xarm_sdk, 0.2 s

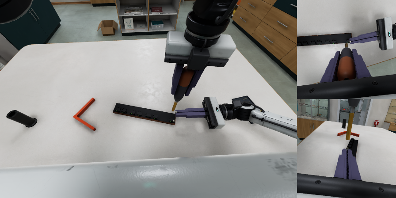R 356 -145 74, 8 99 -15, 100 -9 -1, 2. L 358 -117 238, 0 0 -100, -18 -98 0, 32. Base. Camera 141 -4 520, 56 -3 -83, -5 -100 0
right.set_servo_cartesian([356.2, -145.1, 74.1, -178.0, -81.5, 83.1])
right.set_gripper_position(11)
left.set_servo_cartesian([358.4, -116.8, 237.8, -180.0, 0.1, -10.3])
left.set_gripper_position(213)
base.move(0.0, 0.0, 0.0)

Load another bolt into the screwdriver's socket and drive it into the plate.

right.set_servo_cartesian([354.7, -135.1, 77.6, -181.2, -84.1, 86.3])
right.set_gripper_position(0)
left.set_servo_cartesian([358.4, -116.8, 238.8, -180.0, 0.0, -10.3])
left.set_gripper_position(147)
base.move(0.0, -0.1, 0.0)
